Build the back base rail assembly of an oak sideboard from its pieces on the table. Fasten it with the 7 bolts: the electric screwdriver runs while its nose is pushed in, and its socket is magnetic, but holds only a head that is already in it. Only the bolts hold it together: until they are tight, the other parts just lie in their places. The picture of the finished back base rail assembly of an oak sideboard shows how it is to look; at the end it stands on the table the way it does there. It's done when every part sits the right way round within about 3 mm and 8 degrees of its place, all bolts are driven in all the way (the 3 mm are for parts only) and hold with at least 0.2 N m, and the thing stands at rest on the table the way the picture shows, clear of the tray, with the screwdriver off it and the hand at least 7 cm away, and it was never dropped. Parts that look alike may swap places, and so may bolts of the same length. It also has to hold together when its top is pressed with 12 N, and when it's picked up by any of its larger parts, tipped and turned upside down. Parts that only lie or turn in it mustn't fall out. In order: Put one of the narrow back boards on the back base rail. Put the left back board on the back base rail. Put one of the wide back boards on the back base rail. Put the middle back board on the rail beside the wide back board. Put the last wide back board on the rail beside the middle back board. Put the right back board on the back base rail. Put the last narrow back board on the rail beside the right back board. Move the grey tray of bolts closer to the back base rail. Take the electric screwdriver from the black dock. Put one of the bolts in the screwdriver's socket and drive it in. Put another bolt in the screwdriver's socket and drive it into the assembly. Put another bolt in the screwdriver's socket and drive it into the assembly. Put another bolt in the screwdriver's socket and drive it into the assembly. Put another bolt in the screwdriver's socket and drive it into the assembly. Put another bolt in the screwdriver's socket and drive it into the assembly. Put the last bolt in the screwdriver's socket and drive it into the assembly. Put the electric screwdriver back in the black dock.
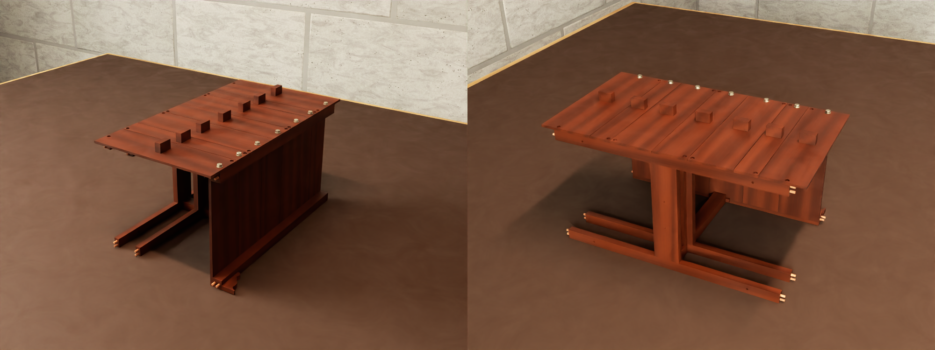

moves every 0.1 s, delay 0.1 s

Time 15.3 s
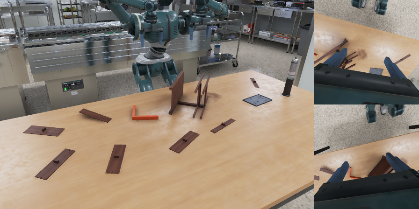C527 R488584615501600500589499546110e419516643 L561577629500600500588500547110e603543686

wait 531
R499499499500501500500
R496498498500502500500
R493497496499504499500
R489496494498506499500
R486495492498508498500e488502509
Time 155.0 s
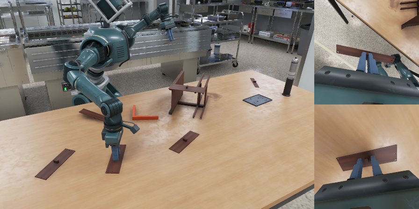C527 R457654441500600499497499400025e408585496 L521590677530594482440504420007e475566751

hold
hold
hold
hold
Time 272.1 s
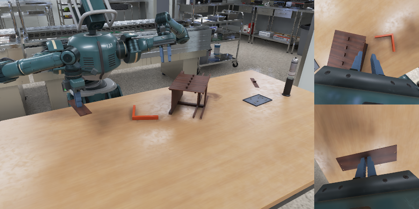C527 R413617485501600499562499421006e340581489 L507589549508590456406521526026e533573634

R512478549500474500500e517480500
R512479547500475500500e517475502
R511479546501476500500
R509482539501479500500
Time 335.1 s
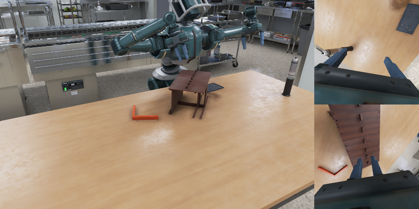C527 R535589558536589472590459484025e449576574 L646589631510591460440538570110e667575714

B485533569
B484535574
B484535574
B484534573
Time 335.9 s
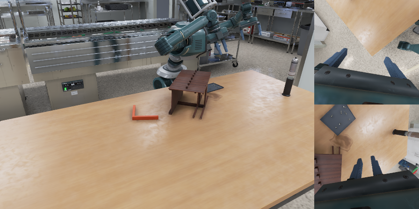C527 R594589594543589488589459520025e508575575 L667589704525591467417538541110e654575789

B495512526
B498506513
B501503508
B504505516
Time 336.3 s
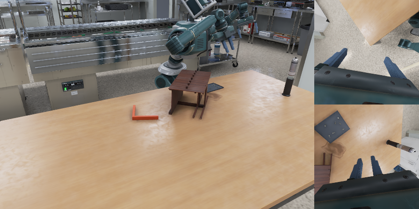C527 R604589604544589492587459528025e521575578 L668589720528591469414538534110e648575803

B507511531
B510517545
B512521557
B514524566
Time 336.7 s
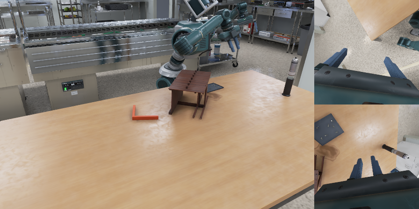C527 R616589611545589495584459534025e535576579 L671589732530591472412538527110e645575813

B515527572
B515528575
B515528575
B515526573
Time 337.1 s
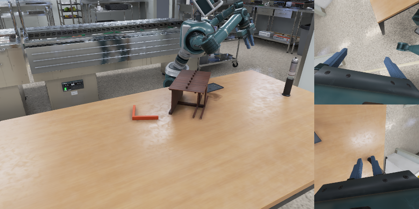C527 R646589634545589505576459551025e573576585 L675589763535591479408538508110e632575837

B514525569
B513522561
B511519551
B508513538
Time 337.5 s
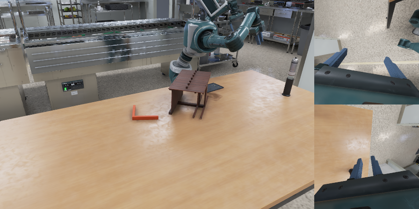C527 R670589661543589514564459565025e608575599 L671589794539591486408538489110e615575858

B505509525
B502503510
hold
hold
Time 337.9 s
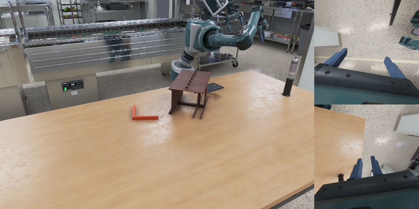C527 R677589674542589517558459570025e621575607 L668589806540591489409538482110e607575865

hold
hold
hold
hold
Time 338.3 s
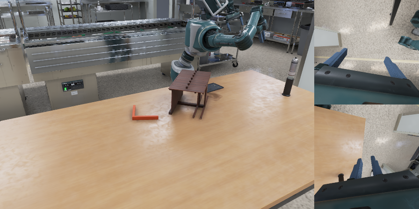C527 R677589673542589517558459570025e621575606 L668589805540591489409538482110e607575864

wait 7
R500499500 L500499500
R500496500 L500496500
R500490500e500490500 L500490500e500490500
R500484500e499482500 L500484500e499482500
R500478500e499476499 L500478500e499476501
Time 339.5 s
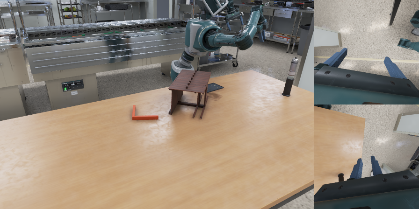C527 R677587673542589517559459570025e621574606 L668587805540591489409538482110e607573864

R500474500e500473500 L500474500e500473500
R500469500e500469500 L500469500e500469500
R500467500e500466499 L500467500e500466501
R500465500e500464499 L500465500e500464501
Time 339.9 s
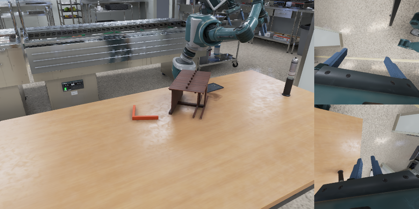C527 R677576673542589517558459570025e621563606 L668576805540591489409538482110e607562864

R500464500e501463498 L500464500e501463502
R500464500e502463497 L500464500e502463503
R500467500e503464497 L500467500e502464504
R500469500e503466496 L500469500e503466505
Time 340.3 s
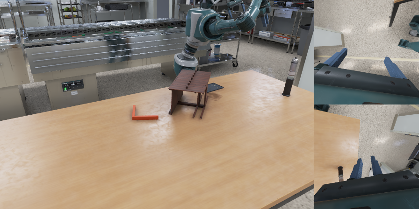C527 R677561673542589517559459570025e620548607 L668561805540591489409538482110e606547863

R500473500e503470495 L500473500e503470506
R500479500e504476494 L500479500e504475506
R500485500e504481494 L500485500e504481506
R500491499e504488494 L500491500e503487506
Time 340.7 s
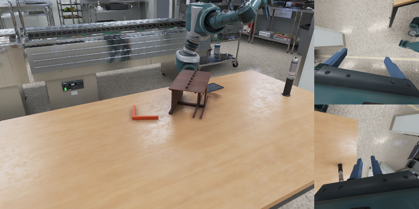C527 R677549673542589517558459570025e620537608 L668550805540591489409538482110e606536863

Re503494495 Le503493505
hold
hold
hold
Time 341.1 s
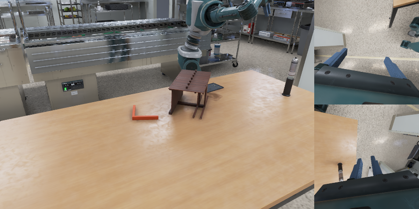C527 R677547673542589517558459570025e620533606 L669547805540591489409538482110e607532864

hold
hold
hold
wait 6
R500498499500501500534
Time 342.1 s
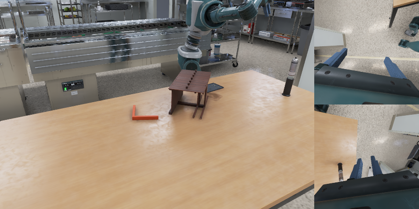C527 R677547673542589517558459570025e620534606 L669547805540591489409538482110e607533864

R501494495501502501500
R503495487502506503500
R506503475504512506500
R509513464505518509500
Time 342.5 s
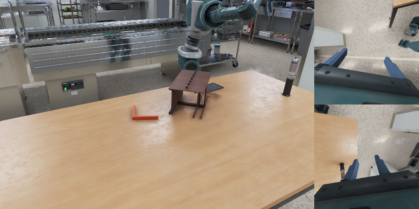C527 R678546669540590516564459565052e620534606 L668547805540591489409538482110e607533864

R511520456506522511500
R511524453506523511500
R510526452505524510500
R510526453504523510500
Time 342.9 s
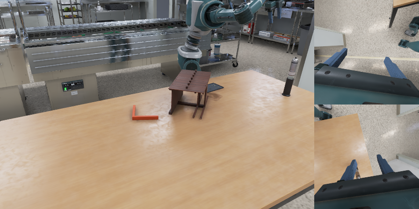C527 R683554651531594513586467538059e615539604 L669547805540591489409538482110e607533864

R511526453503524510500
R511527454502524510500
R510528453501524509500
R510527454501524509500
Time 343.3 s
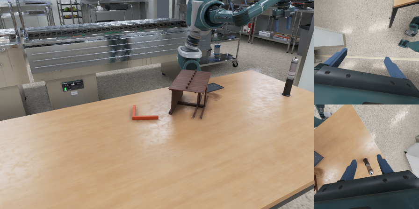C527 R687566631520598509598480504059e612542602 L669547805540591489409538482110e607533864

R510526455501524509500
R511528455500524508500
R511529455499524508500e511498503
R511528456498523507500 Le500500500
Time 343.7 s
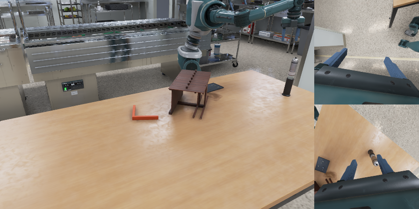C527 R691578611509599505595492469059e614544603 L669547805540591489409538482110e607533864

R510528459498521507500e517499506
R509528466498518506500 Le501503499
R507521479498512503500e511499505
R503516490498506501500 Le501503499
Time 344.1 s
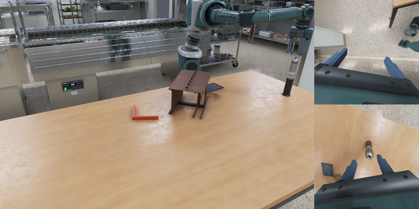C527 R695590595500600501582501443059e621544605 L668548805540591489409538482110e606532864

R502505497e501497501
hold
hold
hold
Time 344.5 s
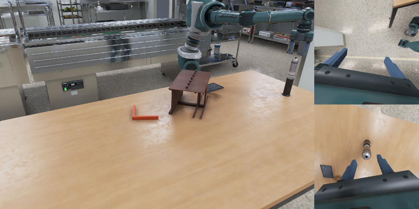C527 R696592594500600500581500441059e622544606 L669547805540591489409538482110e607533864

hold
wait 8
R501506500
R501514500
R501524500
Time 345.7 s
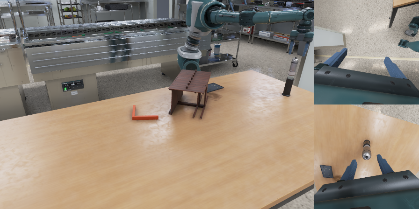C527 R696593594500600500581500441059e622544606 L668547805540591489409538482110e607533864

R500532500
R500534500
R500532500
R500526500
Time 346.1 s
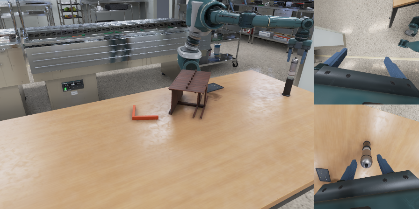C527 R696605594500600500581500441059e622547606 L669547805540591489409538482110e607533864

R500520501
R500512501
R500505500
hold
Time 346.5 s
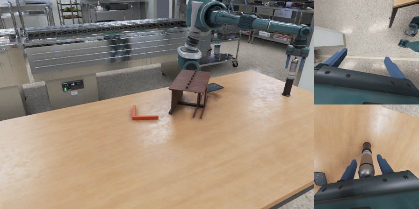C527 R696614594500600500581500441059e622549606 L669547805540591489409538482110e607533864

R500500500500500500460
R500500500500500500460
R500500500500500500460
R500500500500500500460
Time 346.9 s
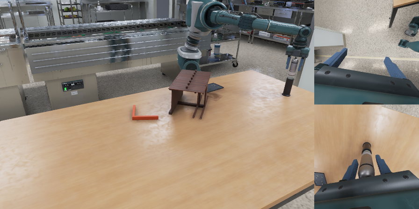C527 R696614594500600500581500441048e622549606 L669547805540591489409538482110e607533864

R500500500500500500461
hold
hold
R500494500
R500486500
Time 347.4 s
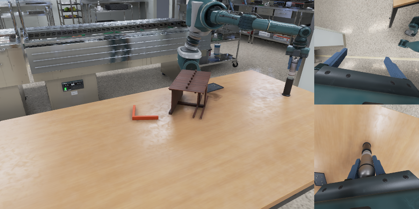C527 R696614594500600500581500441034e622549606 L668547805540591489409538482110e607533864

R500473500
R500464500
R500459500
R500459501
